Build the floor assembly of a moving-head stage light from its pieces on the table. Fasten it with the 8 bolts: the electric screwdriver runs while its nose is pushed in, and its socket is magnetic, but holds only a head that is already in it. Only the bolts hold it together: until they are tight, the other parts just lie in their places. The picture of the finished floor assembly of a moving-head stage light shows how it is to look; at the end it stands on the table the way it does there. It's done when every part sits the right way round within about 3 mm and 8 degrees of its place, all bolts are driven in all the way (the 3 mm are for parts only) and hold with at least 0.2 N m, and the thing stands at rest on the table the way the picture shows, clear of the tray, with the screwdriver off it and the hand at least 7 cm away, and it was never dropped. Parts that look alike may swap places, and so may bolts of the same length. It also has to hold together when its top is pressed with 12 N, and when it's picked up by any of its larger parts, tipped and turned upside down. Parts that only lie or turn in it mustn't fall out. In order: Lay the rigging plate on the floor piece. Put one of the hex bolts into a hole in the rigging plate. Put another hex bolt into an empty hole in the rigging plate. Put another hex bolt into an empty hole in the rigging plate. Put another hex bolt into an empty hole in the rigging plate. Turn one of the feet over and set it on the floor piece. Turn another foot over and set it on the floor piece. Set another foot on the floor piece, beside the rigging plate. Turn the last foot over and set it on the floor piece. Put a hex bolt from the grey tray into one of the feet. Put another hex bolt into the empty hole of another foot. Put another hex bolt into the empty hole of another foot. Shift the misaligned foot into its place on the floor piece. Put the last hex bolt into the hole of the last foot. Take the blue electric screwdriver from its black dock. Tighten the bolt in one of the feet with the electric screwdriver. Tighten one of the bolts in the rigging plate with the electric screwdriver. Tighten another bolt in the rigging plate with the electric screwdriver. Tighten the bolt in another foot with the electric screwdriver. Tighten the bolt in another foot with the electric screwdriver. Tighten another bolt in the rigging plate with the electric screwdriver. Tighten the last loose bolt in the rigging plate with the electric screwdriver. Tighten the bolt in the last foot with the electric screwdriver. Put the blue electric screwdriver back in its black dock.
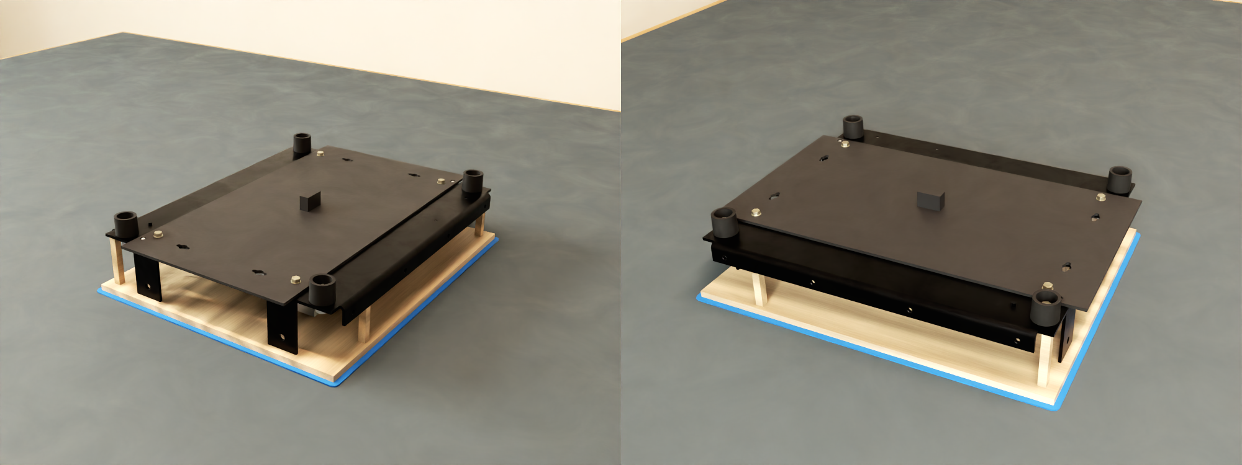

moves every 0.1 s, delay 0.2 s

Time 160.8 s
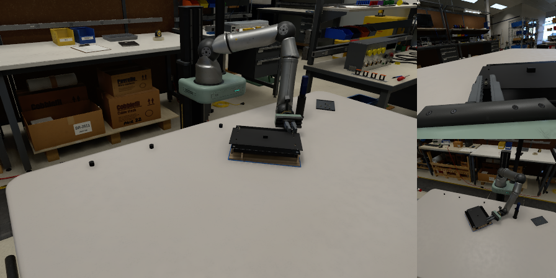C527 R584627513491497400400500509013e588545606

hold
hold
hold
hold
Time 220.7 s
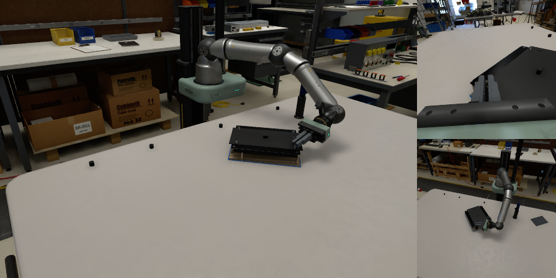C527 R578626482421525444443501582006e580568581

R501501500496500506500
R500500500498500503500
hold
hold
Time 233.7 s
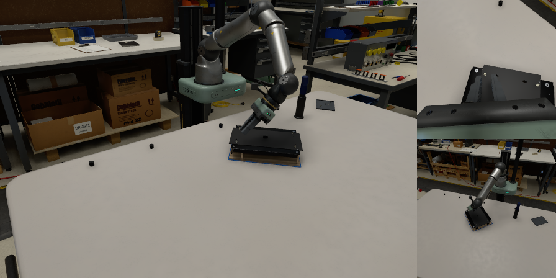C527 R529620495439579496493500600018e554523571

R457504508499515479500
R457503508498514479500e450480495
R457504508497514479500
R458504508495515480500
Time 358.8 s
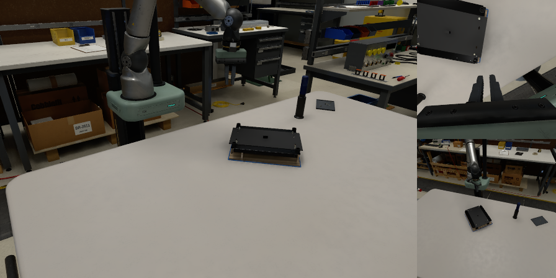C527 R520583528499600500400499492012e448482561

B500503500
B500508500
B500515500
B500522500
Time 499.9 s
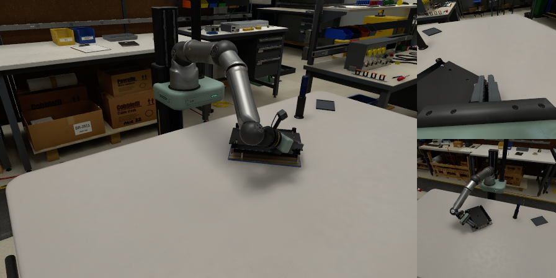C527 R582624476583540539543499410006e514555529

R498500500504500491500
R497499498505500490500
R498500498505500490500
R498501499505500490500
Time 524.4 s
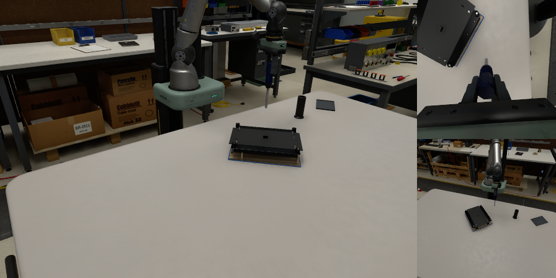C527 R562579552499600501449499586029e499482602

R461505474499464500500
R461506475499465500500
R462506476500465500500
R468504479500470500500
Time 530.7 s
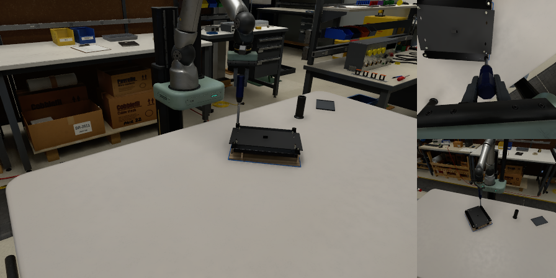C527 R531586531499600500400499505029e490480596

R500500499
R500501499
hold
R500502500
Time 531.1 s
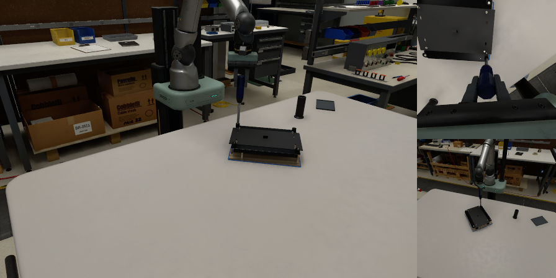C527 R531587531499600500400499505029e491480595

R500502500
R500501500
hold
R500500500
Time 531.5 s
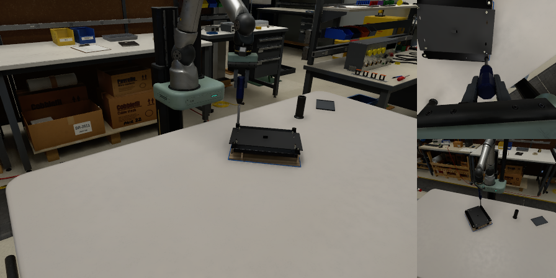C527 R531588531499600500400499505029e491480595

R500499500
R500497500
hold
R502498499
R503499499
R502500499
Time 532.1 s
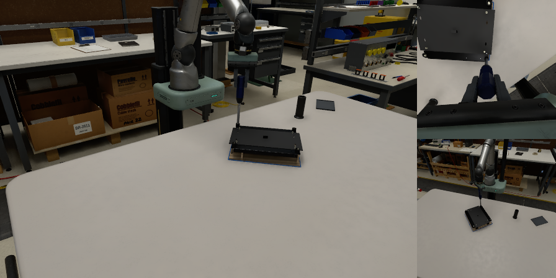C527 R531587531499600500400499505029e491480595

R501501500
R500501500
R499500500
hold
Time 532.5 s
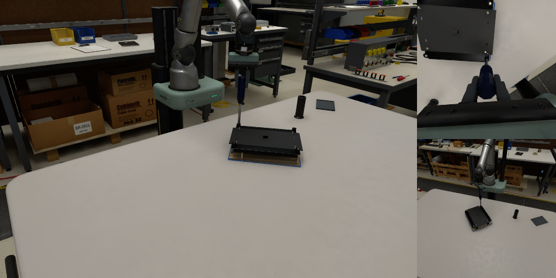C527 R532587530499600500400499505029e492481595

R500499500
hold
R500500500
hold
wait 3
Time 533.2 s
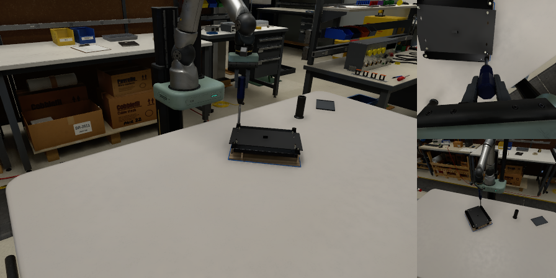C527 R532588530499600500400499505029e492481595

hold
hold
hold
R500498500
R500497500
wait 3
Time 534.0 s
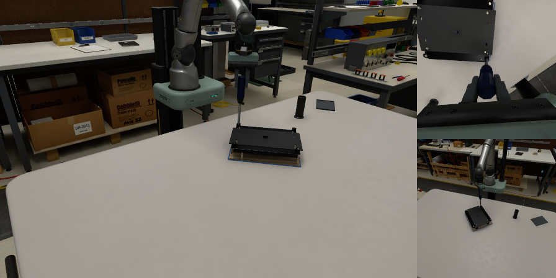C527 R532587530499600500400499505029e491481595

hold
R500499500
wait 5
R500500500
R499501500
hold
hold
R501499500
R501500500
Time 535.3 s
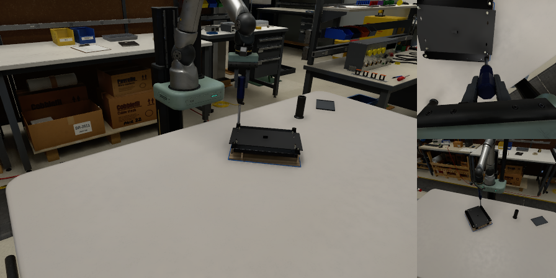C527 R532587530499600500400499505029e491481595

hold
hold
hold
hold
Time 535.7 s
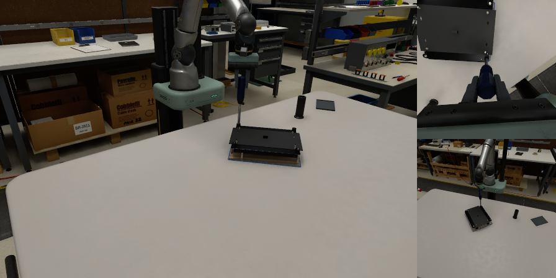C527 R532588530499600500400499505029e492481595

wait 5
R500498500
R500497500
hold
hold
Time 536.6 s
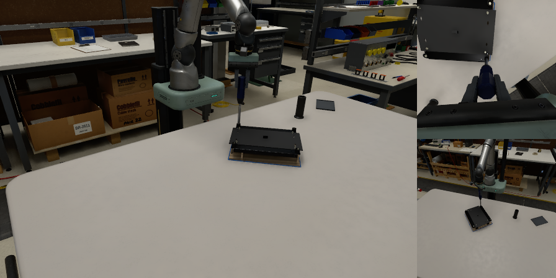C527 R532587530499600500400499505029e491481595

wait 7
R499500500
R499500501
R499500500
R500500500
R501500499
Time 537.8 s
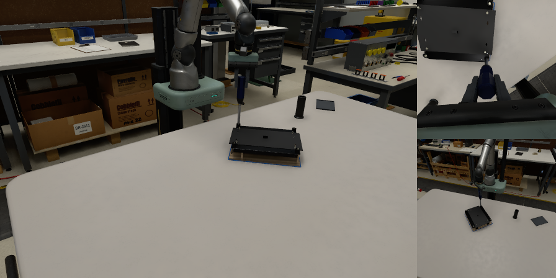C527 R532587530499600500400499505029e491481595

hold
R500500500
hold
hold
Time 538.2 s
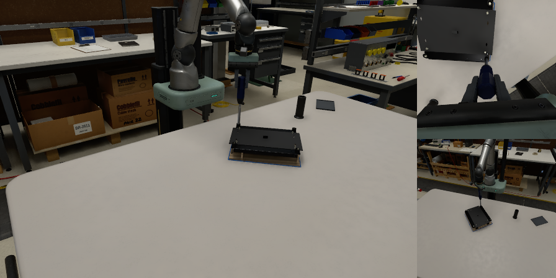C527 R532587530499600500400499505029e492481595

hold
hold
hold
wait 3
R500501500
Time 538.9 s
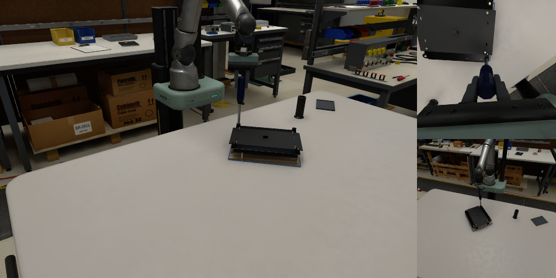C527 R532588530499600500400499505029e492481595

R500503500
R500505500
R500505500
hold
R500504500
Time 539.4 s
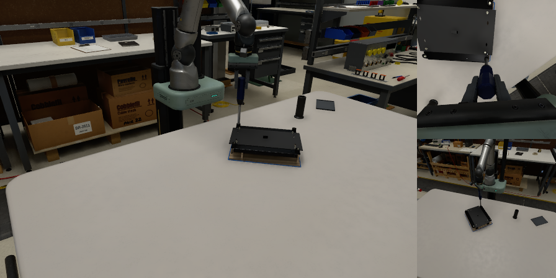C527 R532588530499600500400499505029e492481594

hold
R500504500
R500505500
hold
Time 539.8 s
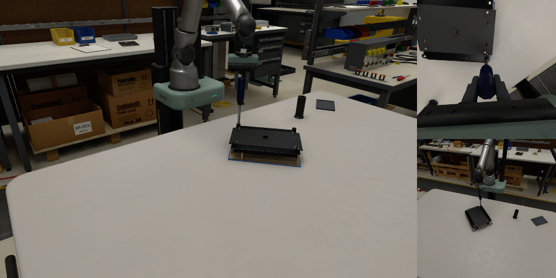C527 R532589530499600501400499505029e492481594

hold
hold
hold
R500505501
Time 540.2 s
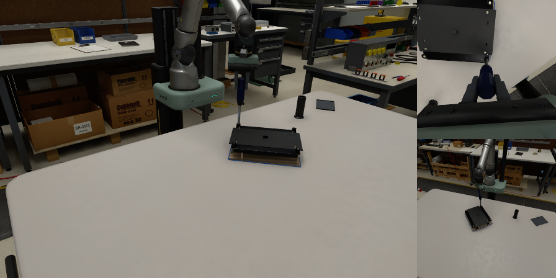C527 R532589530499600501400499505029e492481594

hold
hold
R500505500
hold
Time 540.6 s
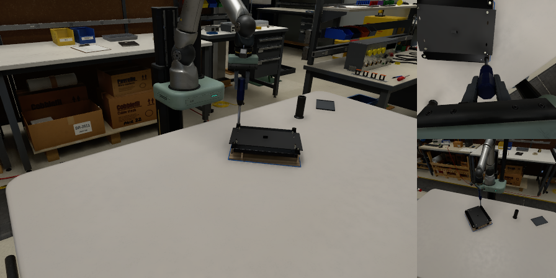C527 R532589530499600500400499505029e492481594

hold
hold
hold
hold
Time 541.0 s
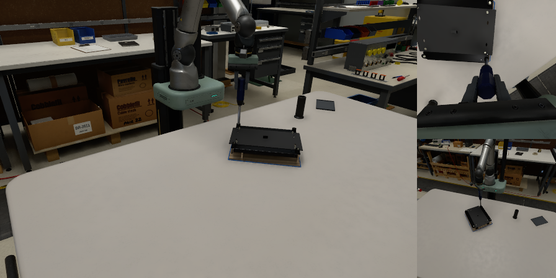C527 R532589530499600500400499505029e492481594

hold
hold
hold
hold
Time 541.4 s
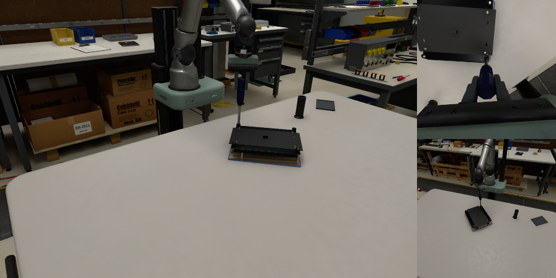C527 R532589530499600500400499505029e492481594

R500505500
hold
hold
hold
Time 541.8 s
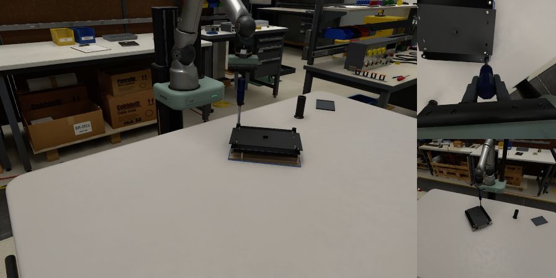C527 R532589530499600500400499505029e493481594

hold
R500505500
hold
hold
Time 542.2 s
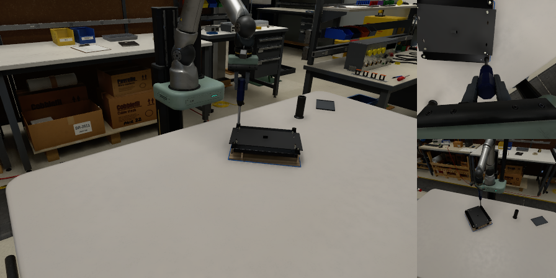C527 R532590530499600501400499505029e493481594

hold
hold
hold
R500505500
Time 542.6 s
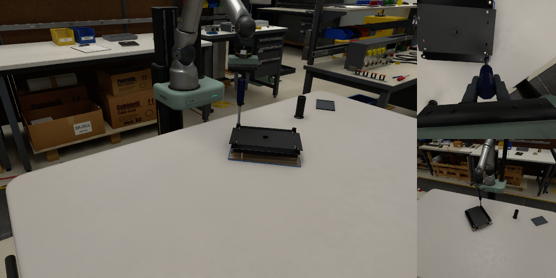C527 R532590530499600501400499505029e493481594

hold
hold
hold
R500505501
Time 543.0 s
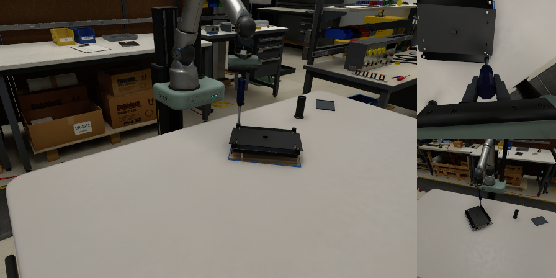C527 R532590530499600501400499505029e493481594

hold
R500505500
R500505500
hold
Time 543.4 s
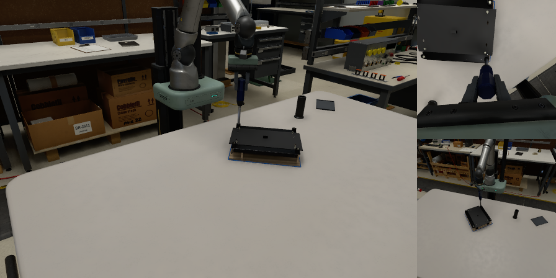C527 R532590530499600500400499505029e493481594

hold
R500506500
hold
hold
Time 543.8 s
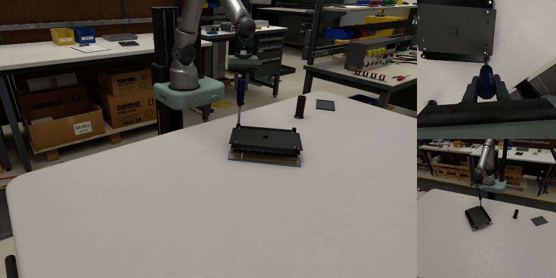C527 R532590530499600500400499504029e493481594

R500505500
hold
hold
hold
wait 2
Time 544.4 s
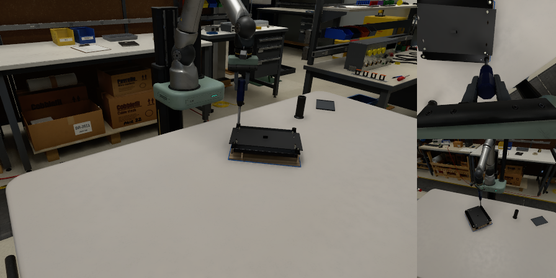C527 R532590530499600501400499505029e493481594

hold
hold
hold
hold
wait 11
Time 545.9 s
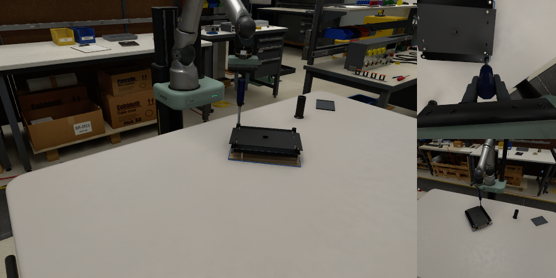C527 R532590530499600501400499505029e493481594

hold
hold
hold
hold
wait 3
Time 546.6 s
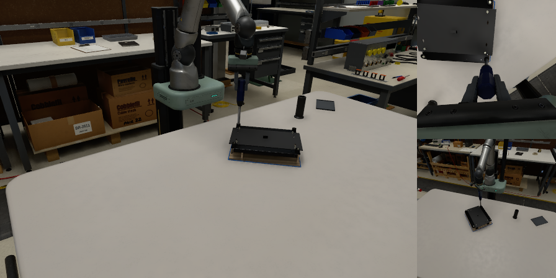C527 R532590530499600501400499505029e493481594

hold
hold
hold
hold
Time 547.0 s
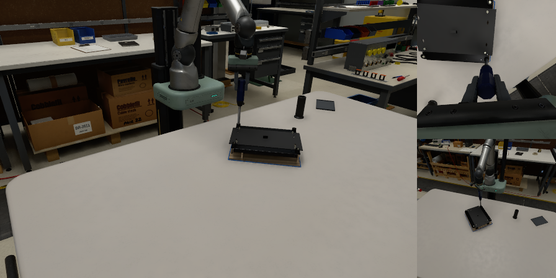C527 R532590530499600501400499505029e493481594

hold
hold
hold
hold
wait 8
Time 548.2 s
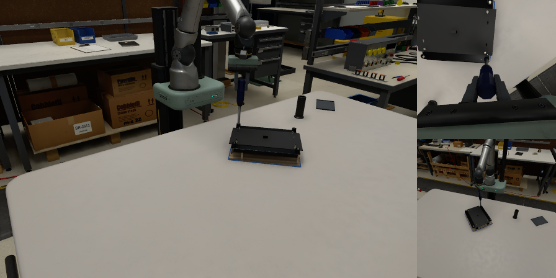C527 R532590530499600501400499505029e493481594

hold
R500503500
R500497501
R500490500
R500486499
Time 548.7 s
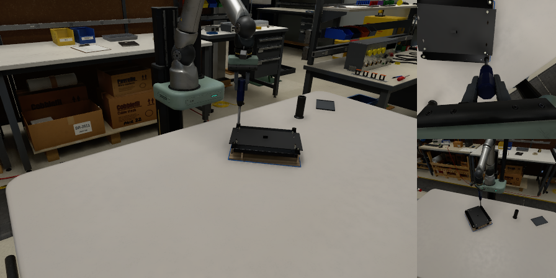C527 R532589530499600500400498505029e492481594

R500486495
R500494489499500499500
R501501488
hold
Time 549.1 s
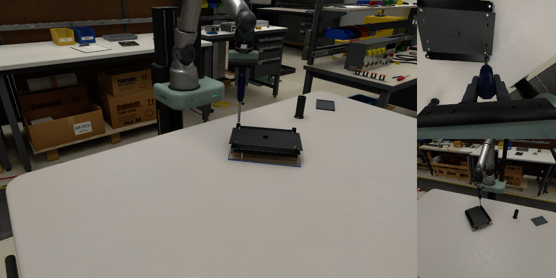C527 R532585529499600500400499505029e491480595

R500500499
hold
hold
hold
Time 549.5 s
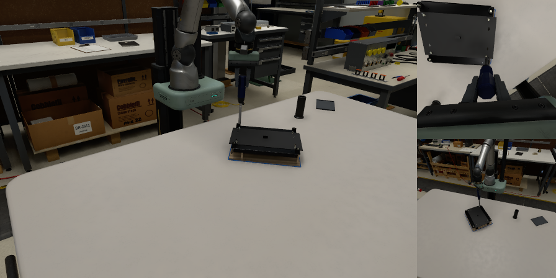C527 R532585526499600500400499505029e492481593

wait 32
R500501498
R500504495
R500505495
R500504496
R500502498
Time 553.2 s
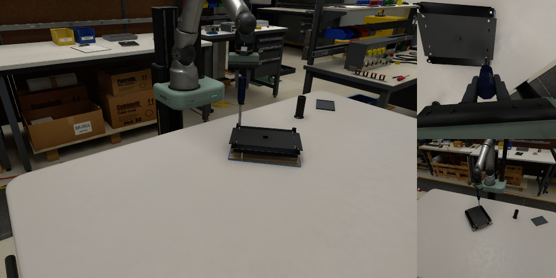C527 R532587525499600500400499505029e493481593

hold
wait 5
R500500500
R500501500
R500502499
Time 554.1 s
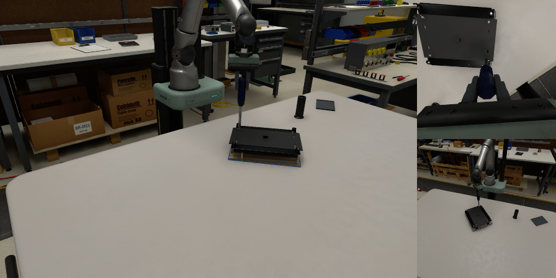C527 R532588524499600500400499505029e494482592

R500502499
R500502500
R500503500
R500504500
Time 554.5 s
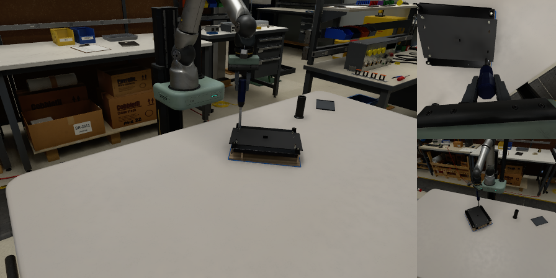C527 R532588524500600500400500505029e494482591

R500505500
R500505500
hold
hold
